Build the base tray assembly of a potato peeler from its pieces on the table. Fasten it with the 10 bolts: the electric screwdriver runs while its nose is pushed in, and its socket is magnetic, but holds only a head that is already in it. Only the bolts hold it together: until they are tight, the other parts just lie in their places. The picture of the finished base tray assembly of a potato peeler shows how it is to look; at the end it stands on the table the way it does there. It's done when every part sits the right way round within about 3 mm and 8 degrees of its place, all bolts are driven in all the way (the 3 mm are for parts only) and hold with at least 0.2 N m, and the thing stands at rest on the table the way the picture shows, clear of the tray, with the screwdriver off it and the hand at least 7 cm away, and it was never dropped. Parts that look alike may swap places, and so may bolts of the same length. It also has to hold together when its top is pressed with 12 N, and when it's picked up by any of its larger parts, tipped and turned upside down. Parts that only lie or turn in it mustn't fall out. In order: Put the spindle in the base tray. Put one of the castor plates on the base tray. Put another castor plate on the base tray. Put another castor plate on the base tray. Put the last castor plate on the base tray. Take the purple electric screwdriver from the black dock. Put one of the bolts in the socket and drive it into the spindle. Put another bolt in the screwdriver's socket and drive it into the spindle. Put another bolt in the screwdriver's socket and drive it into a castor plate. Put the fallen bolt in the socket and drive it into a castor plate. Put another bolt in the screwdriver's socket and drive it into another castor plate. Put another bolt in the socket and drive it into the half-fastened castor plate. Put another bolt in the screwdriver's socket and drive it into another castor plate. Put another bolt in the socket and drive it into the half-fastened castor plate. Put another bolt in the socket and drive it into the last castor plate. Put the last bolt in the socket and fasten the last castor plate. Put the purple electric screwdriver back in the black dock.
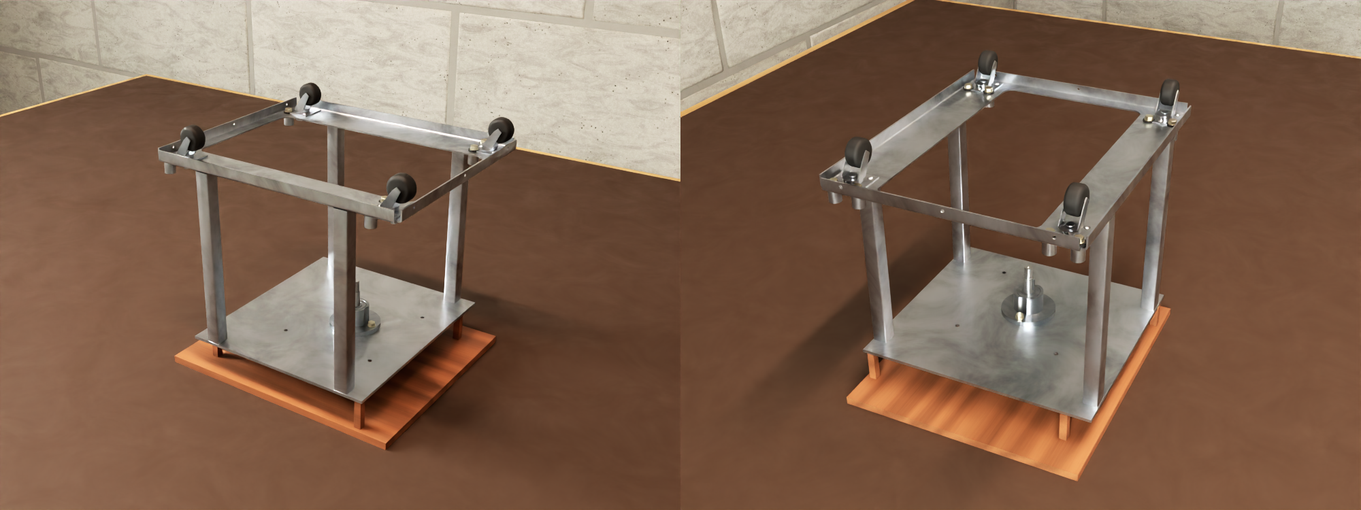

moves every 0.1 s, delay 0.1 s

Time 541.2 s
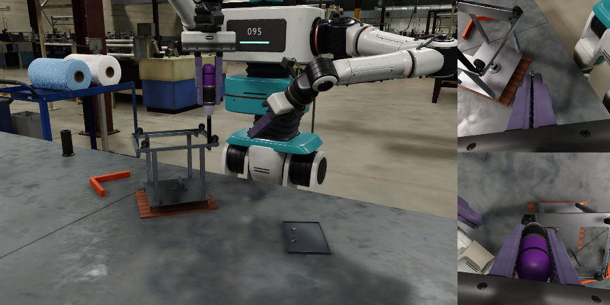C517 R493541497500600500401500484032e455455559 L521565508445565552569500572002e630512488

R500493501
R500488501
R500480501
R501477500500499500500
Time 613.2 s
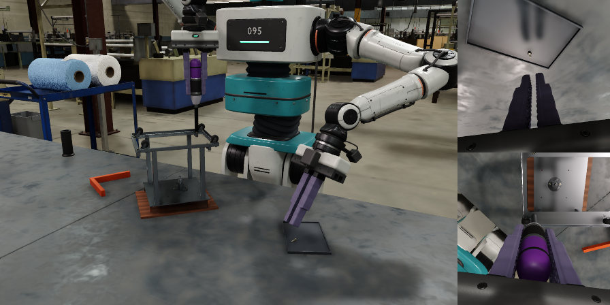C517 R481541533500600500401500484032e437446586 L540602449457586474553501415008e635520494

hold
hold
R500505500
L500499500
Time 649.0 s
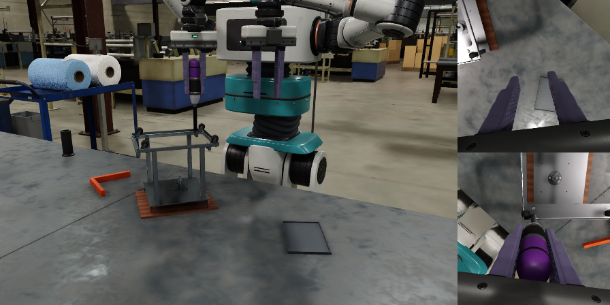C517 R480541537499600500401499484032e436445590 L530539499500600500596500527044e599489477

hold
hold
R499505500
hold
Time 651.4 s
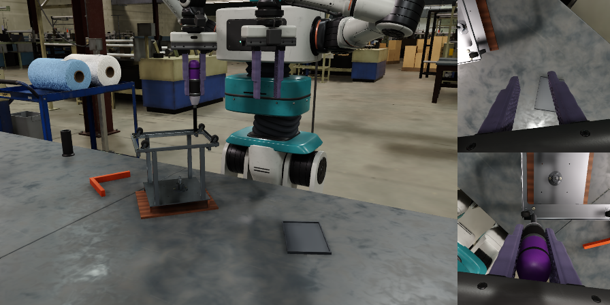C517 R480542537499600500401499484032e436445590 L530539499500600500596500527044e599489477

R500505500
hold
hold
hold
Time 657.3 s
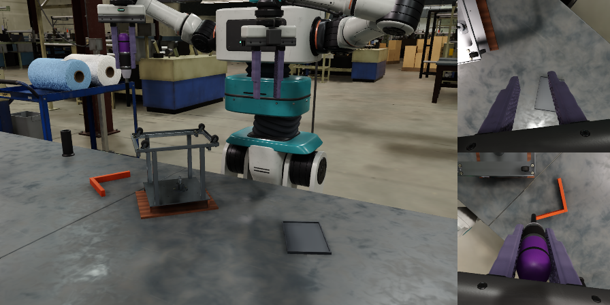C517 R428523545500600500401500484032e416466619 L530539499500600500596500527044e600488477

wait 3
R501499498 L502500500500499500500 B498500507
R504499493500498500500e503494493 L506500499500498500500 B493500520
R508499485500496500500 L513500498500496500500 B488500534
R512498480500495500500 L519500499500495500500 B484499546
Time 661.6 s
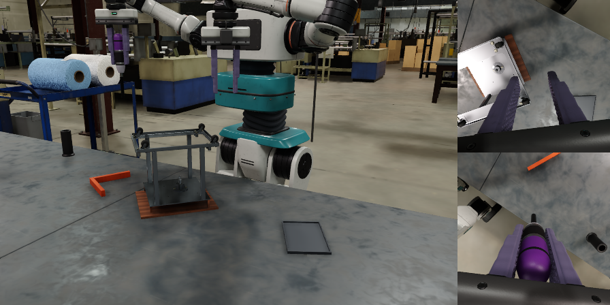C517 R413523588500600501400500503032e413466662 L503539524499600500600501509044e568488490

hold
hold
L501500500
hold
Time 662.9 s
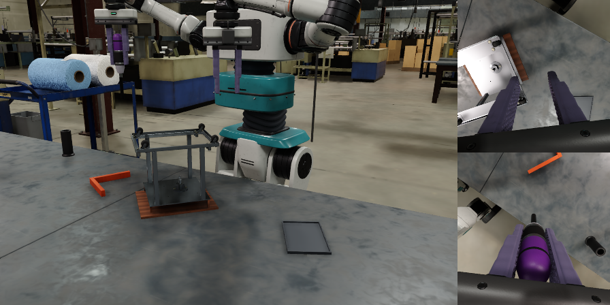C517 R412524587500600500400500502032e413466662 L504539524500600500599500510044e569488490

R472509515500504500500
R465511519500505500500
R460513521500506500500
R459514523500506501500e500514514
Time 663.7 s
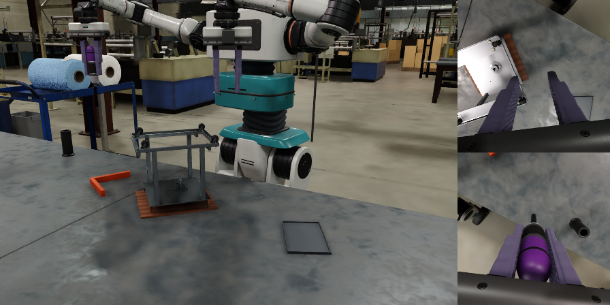C517 R380535605501600500402501518032e411481673 L504539524500600500599500510044e569488490

R460515521500506501500
R459514522500506501500
R460514523500506501500
R460514521500506501500
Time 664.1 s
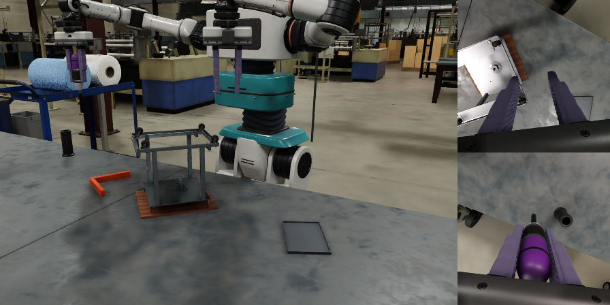C517 R362543615501600499404501527032e410484672 L504539524500600500599500510044e569488490

R461513519500505501500
R467514515500504501500
R476516510500503501500
R486518505500502501500e496511493
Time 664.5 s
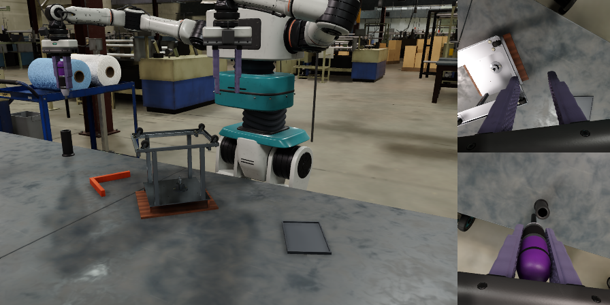C517 R347549622501600499406501534032e408485667 L504539524500600500599500510044e569488490

R494519501
R498515500
R500509499
R501505499
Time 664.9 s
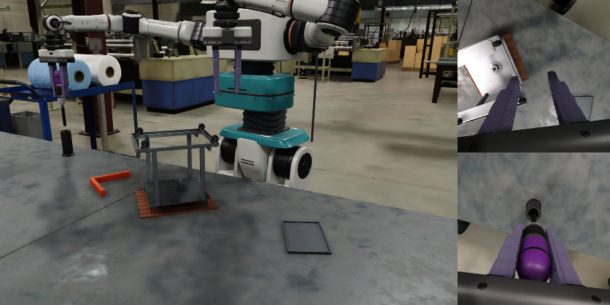C517 R343557624500600499407500536032e406489666 L504539524500600500599500510044e569488490

R501502499
hold
hold
hold
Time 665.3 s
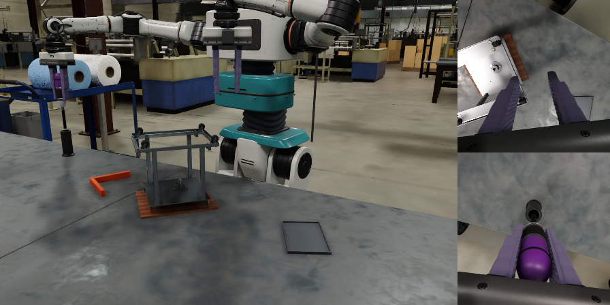C517 R343559624500600499407500536032e406489666 L504539524500600500599500510044e569488490

hold
hold
hold
hold
R500499500
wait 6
R500502500
R500507500
R500515500
R501521501
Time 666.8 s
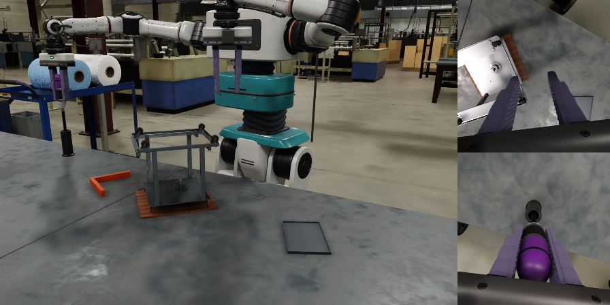C517 R343562624500600499407500536032e406490666 L504539524500600500599500510044e569488490

R500525500
R500527500500501500500
R500527500
R500525500
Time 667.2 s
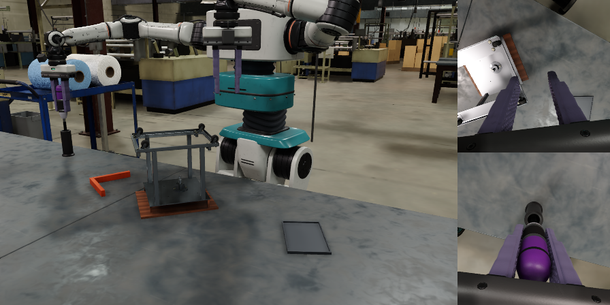C517 R343572624500600500407500536032e406493665 L504539524500600500599500510044e569488490

R500519500
R500513500
R499509500
R499507501
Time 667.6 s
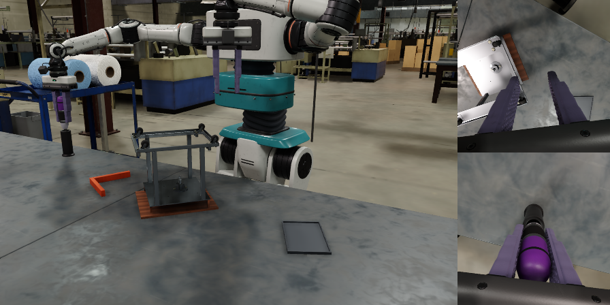C517 R343582624500600499407500536032e405496663 L504539524500600500599500510044e569488490

R500506500
R501505499
R500504500
hold
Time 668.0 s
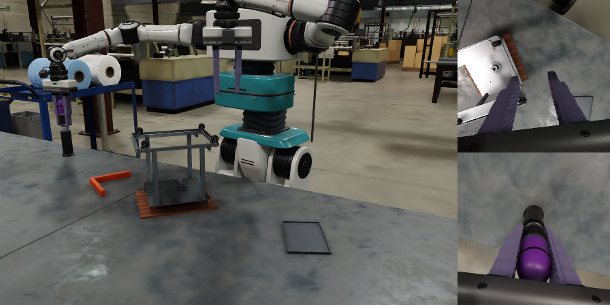C517 R343585624500600499407501536032e405497663 L504539524500600500599500510044e569488490

hold
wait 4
R499501500501500501524
hold
hold
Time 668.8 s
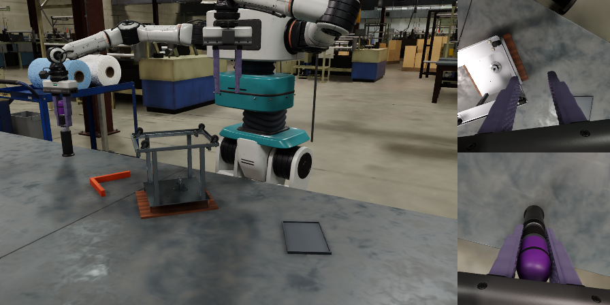C517 R343585624500600500407500536032e405497662 L504539524500600500599500510044e569488490

hold
hold
hold
hold
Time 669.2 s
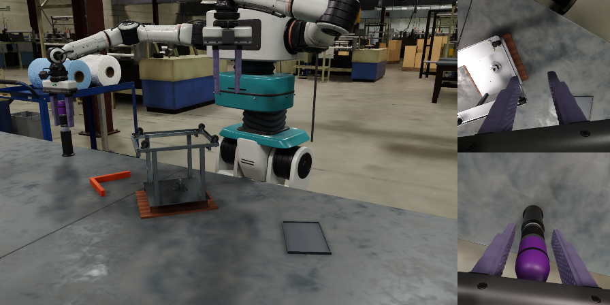C517 R343585624500600500407500537056e405497662 L504539524500600500599500510044e569488490

R500496500
R500490500
R500481500
R500474501
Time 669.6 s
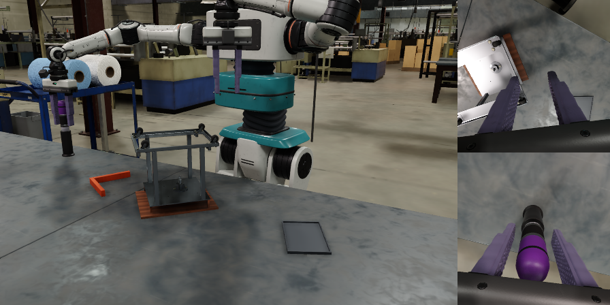C517 R343582624500600500407500536056e405496663 L504539524500600500599500510044e569488490

R501470501
R501468500
R500468499e501488500
R500468499500500499500
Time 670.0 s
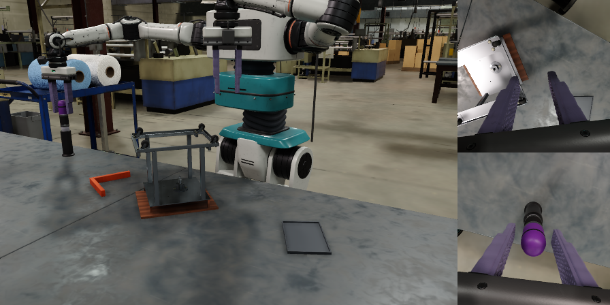C517 R343569624499600500407500536056e406492666 L504539524500600500599500510044e569488490

R500468500
R500470500
R500476500
R500484500
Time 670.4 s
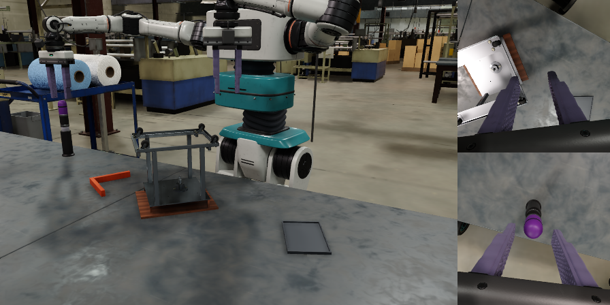C517 R343556624500600500407500536056e406489665 L504539524500600500599500510044e569488490

R500492500
R500497500
hold
hold
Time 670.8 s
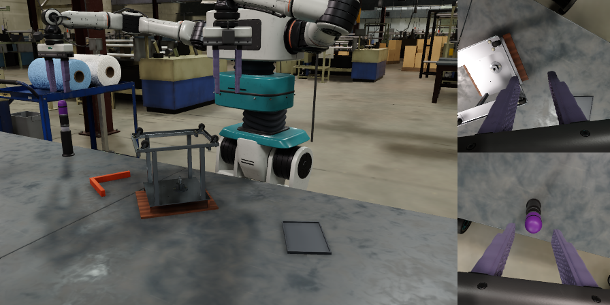C517 R343552624500600500407500536056e406487665 L504539524500600500599500510044e569488490

hold
hold
hold
hold
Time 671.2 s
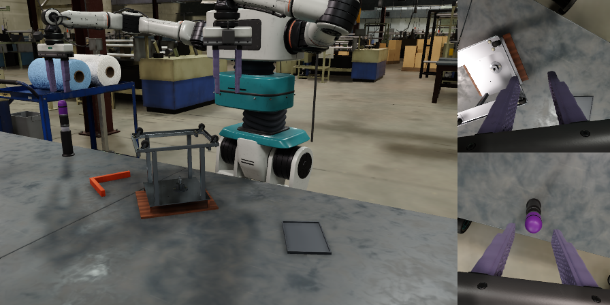C517 R343552624500600500407500536056e406487665 L504539524500600500599500510044e569488490

hold
hold
hold
hold
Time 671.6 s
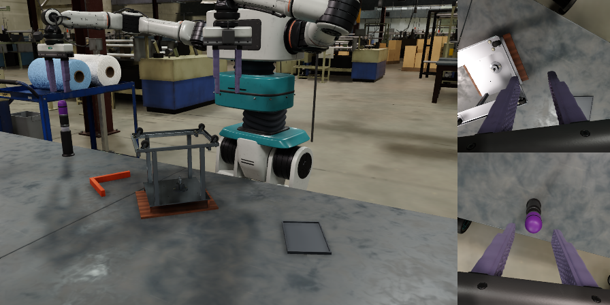C517 R343552624500600500407500536056e406487665 L504539524500600500599500510044e569488490

done
